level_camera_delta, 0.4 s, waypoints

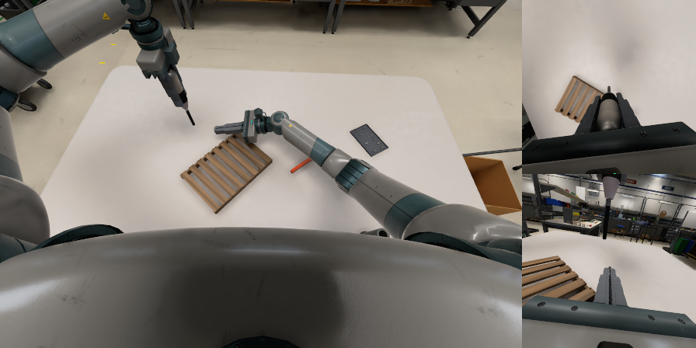R -176 638 492, -97 23 5, 6 0 100, 2. L -256 446 472, 0 100 0, 6 0 100, 36. Base. Camera 711, 0 91 42, 100 0 0

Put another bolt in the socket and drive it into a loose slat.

R411483477501500517502 L455508496500500500464 B500501500
